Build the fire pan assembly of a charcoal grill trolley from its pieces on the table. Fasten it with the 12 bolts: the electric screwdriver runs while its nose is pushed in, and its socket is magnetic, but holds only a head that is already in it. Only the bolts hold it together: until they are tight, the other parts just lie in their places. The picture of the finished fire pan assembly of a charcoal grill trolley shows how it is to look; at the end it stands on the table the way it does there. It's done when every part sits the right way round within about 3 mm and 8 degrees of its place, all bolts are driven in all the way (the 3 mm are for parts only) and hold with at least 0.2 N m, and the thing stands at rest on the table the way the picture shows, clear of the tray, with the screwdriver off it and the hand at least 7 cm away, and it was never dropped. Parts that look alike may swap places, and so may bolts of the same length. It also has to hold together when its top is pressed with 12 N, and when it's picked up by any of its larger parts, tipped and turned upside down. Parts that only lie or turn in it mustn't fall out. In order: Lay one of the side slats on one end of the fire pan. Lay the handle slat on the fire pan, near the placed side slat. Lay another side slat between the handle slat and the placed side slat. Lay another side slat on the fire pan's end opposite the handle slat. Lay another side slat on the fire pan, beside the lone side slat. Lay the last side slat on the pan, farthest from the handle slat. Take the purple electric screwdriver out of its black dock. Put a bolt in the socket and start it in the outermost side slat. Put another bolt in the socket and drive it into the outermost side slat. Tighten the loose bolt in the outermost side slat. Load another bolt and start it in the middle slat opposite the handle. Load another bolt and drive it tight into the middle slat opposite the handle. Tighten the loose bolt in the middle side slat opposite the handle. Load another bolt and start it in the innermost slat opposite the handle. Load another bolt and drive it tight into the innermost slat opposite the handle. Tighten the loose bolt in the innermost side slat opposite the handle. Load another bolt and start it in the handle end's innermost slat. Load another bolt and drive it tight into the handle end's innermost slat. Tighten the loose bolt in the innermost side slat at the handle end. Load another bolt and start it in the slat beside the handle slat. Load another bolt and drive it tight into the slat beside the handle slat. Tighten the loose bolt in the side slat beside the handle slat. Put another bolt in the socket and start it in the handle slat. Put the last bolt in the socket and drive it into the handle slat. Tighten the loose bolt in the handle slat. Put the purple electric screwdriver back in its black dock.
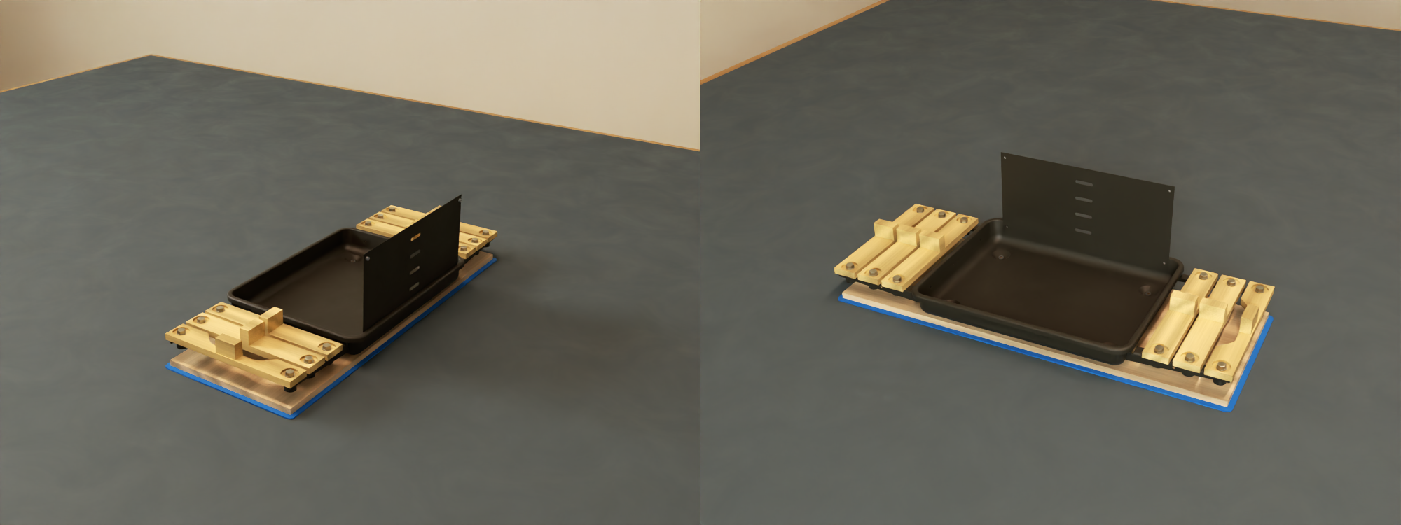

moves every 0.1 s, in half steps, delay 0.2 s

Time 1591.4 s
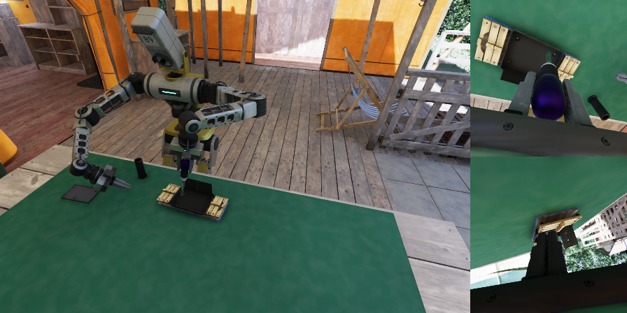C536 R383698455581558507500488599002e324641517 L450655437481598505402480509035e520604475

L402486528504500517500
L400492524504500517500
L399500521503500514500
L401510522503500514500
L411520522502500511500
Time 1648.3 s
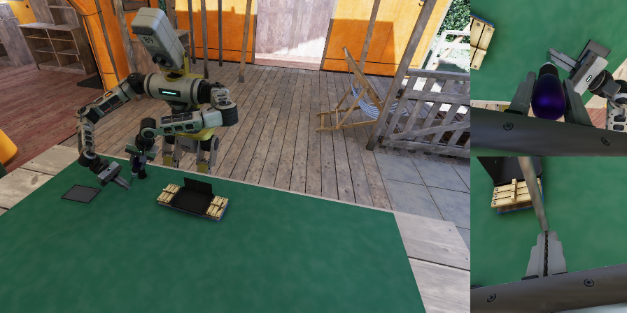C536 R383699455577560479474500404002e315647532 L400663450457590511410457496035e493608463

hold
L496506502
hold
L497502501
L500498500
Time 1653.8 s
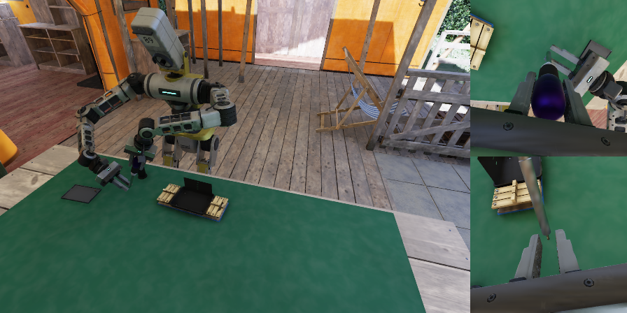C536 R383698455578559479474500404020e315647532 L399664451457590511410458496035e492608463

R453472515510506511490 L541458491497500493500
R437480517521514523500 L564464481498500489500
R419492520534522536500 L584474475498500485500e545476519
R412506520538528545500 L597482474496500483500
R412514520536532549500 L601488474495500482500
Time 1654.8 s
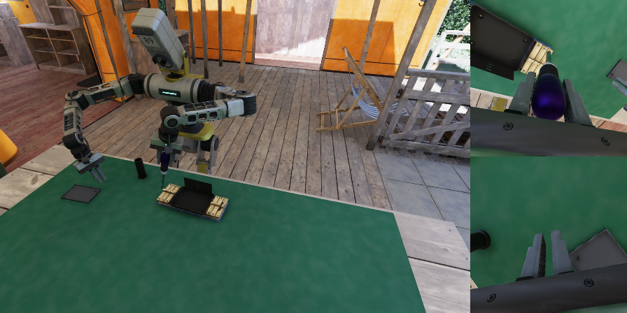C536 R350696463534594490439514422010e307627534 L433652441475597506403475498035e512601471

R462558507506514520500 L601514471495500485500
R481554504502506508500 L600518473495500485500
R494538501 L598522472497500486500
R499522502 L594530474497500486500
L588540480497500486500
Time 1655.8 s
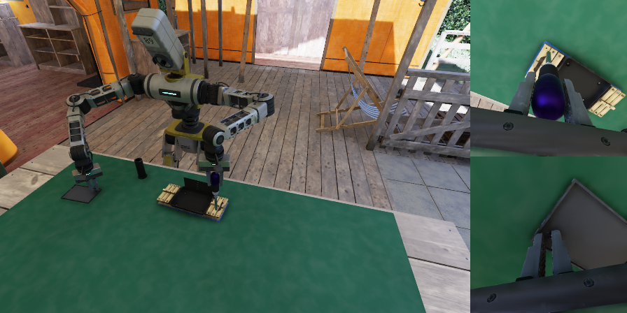C536 R333714467500600500419500441010e310630529 L484667428500600500400500500035e530607483

R499496497500500500500
hold
hold
hold
hold
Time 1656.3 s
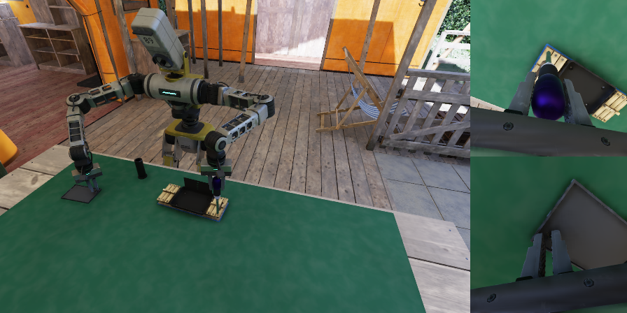C536 R333714467500600500419500441010e311630529 L485671428500600500400500499035e531608483

hold
hold
hold
hold
hold
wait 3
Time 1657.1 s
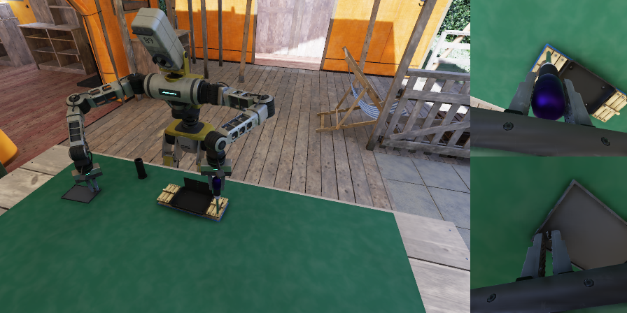C536 R333714466500600500419500441010e311630529 L485671428500600500400500499035e531608483

hold
hold
hold
hold
hold
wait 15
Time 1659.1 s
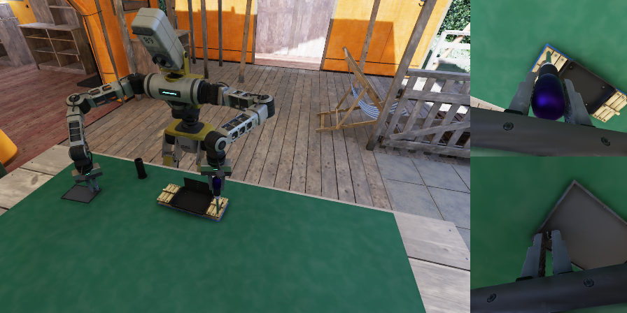C536 R333714466500600500419500441010e311630529 L485671428500600500400500499035e531608483

hold
hold
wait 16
R500502500500498500500 L500500500
R499506502500494500500 L500502500
R501508503500490500500 L500502500
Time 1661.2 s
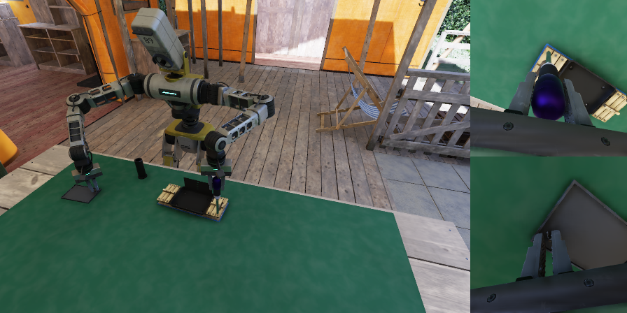C536 R333714466500600500419500441010e311630529 L485671428500600500400500499035e531608483

R502508501 L500502500
R500508500
L498502499
R500502500500500500497 L498502499
L500502500
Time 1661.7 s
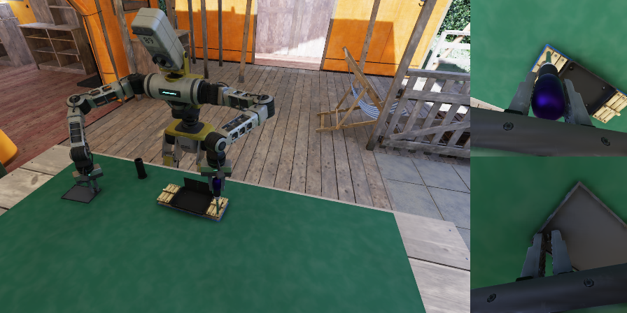C536 R333716467500600500422500437010e311631529 L485672428500600500400500499035e530609483

L500502500
L500502500
R497500501 L499500497
R493502500
R486502500
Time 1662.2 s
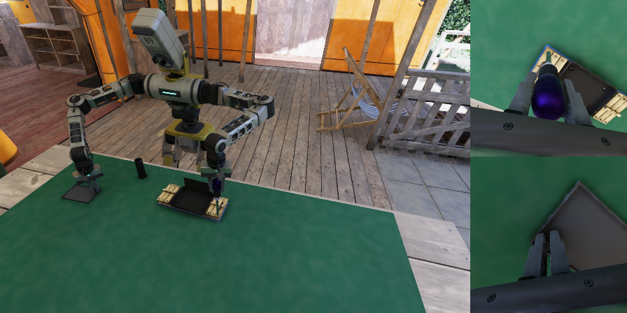C536 R333716467500600500422500437007e311631529 L485673428500600500400500499035e530609483

R478502501
R481502500
hold
R498502499500500500504
R500502500
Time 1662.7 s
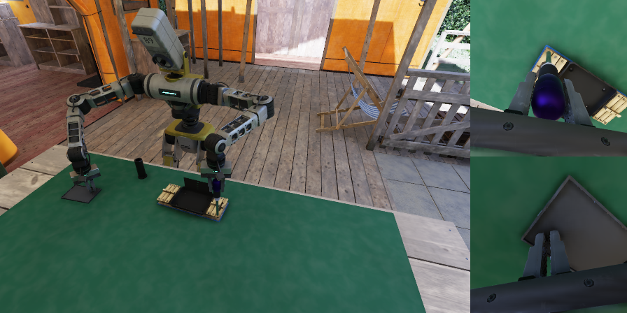C536 R330716467500600500422500437007e310631530 L484673427500600500400500499035e530609483

hold
hold
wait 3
R502498497
R506498494
R508500491
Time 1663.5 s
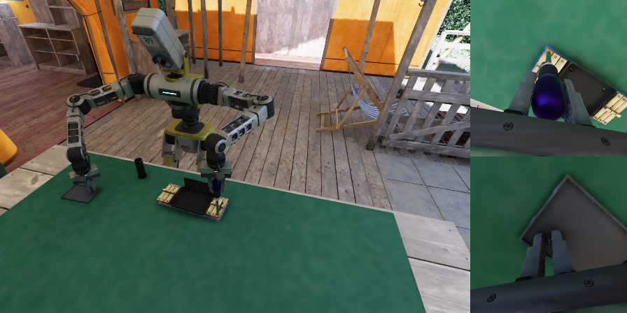C536 R329716467500600500422500437011e310632530 L484673427500600500400500499035e530609483

R507500493
hold
hold
hold
hold
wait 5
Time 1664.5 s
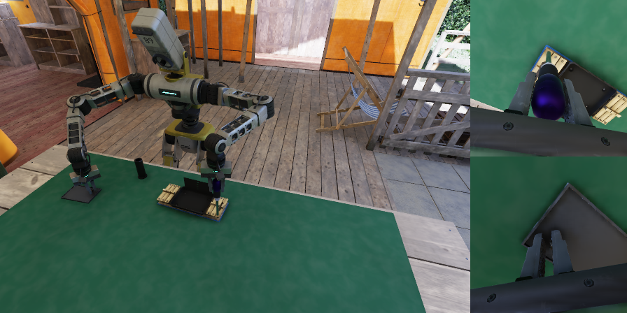C536 R331716465500600500422500437011e311632528 L484673427500600500400500499035e530609483

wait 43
L500500500
R497502501 L500502500
L500504500
R499504502 L503504499
R500504500500500500496
R500502500 L503500499498498499500
R502502501500500500495 L503500499
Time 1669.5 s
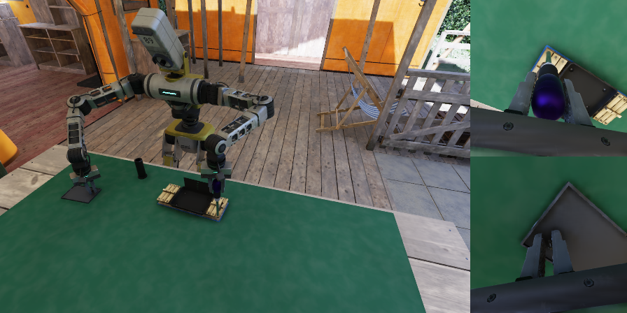C536 R330717465500600500422500437011e311632528 L485674427500600500400500500035e530609483

hold
L501500498
hold
hold
hold
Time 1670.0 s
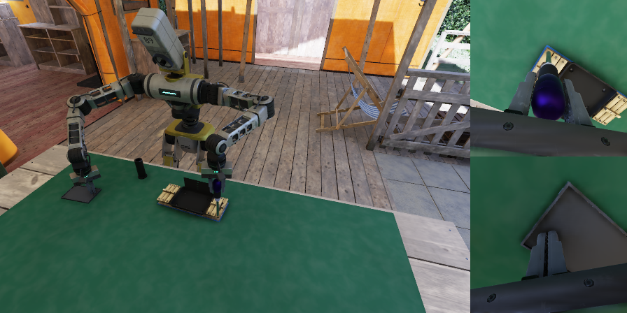C536 R331717465500600500422500438002e311632528 L485674427499600500400499499035e530609483

hold
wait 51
R500496500 L500502500
R500482500501502498500 L498506499
R501468498500510496500 L498510499
R509462496503530488500 L501512498
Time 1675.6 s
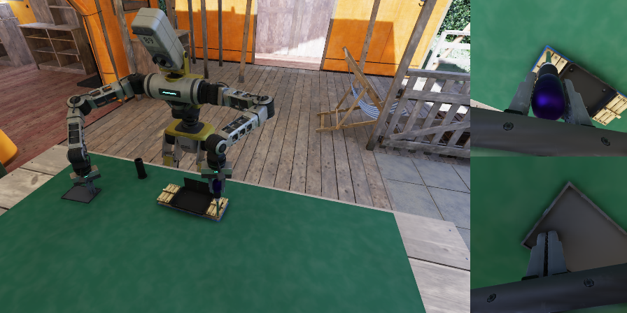C536 R331717465500600500422500437002e311632528 L485674427500600500400500499035e530609483

R518464495505548482500e495486504 L501514498
R525470494509558478500
R530476493512562477500
R535484494515562476500
R538486493518562476500 L503510499
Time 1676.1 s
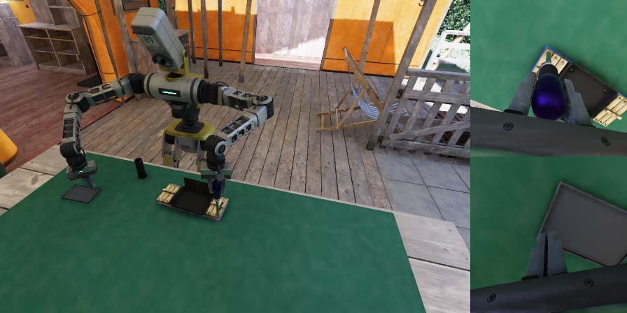C536 R334707465513599501407513466002e310629530 L484675427500600500400500499035e530609482

R538488493519560477500
R539490491522560476500 L501510498
R541492491527558477500 L500510500
R542494493528556478500
R542492493531556477500
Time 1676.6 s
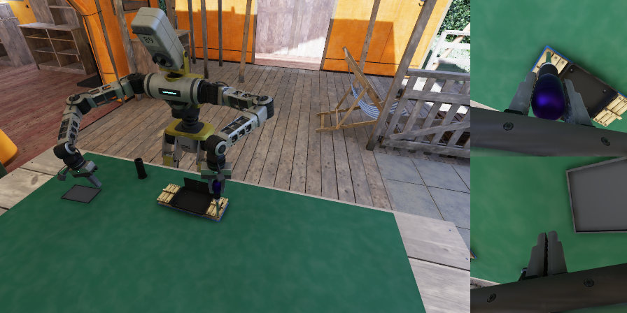C536 R344703463537593503410535527002e311631529 L485675427500600500400500499035e530609482

R542492493536554478500
R546494491537552479500 L501504498
R549496491539550480500 L501500498
R550496489542548479500 L501500498
R551496487544548478500 L501500498
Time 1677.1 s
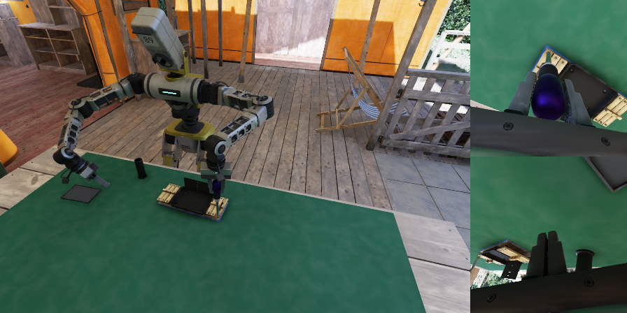C536 R356701461559581505446534577002e314635526 L484675427500600500400500499035e530609482

R555494488546546479500
R562492487546540479500
R568492486540532482500
R568492486529524488500e523504479
R554492489515512495500
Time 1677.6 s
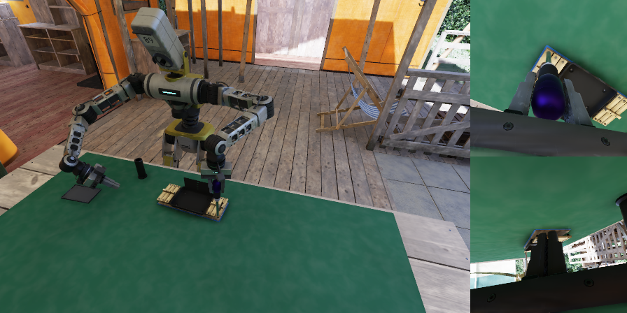C536 R371700458576564507490502599002e320640521 L485674427500600500400500499035e530609482

R535492494
R517496496500500500500
hold
hold
hold
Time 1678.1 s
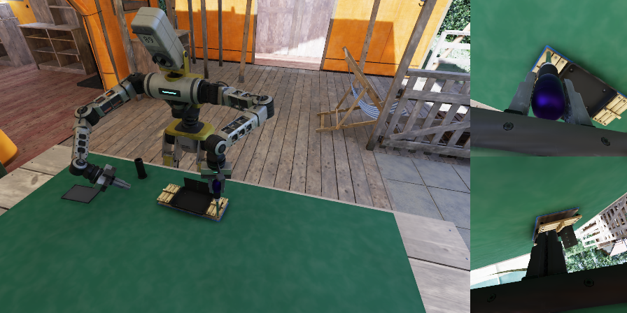C536 R383698455581559507500488599002e324640517 L485674427500600500400500499035e530609482

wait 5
R500500500 L500498500
L500494500
L501492498
L501490498
L500488500
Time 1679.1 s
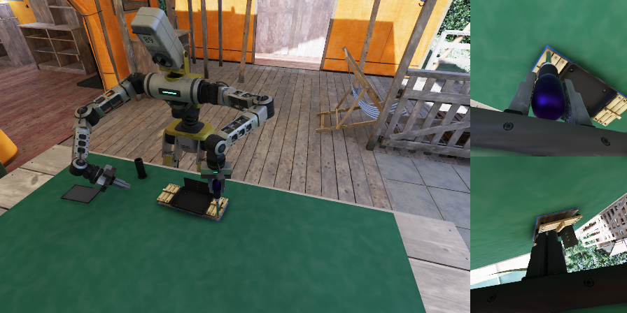C536 R383698455581559507500488599002e324640517 L485674427500600500400500499035e530609483

L500492500
hold
hold
hold
hold
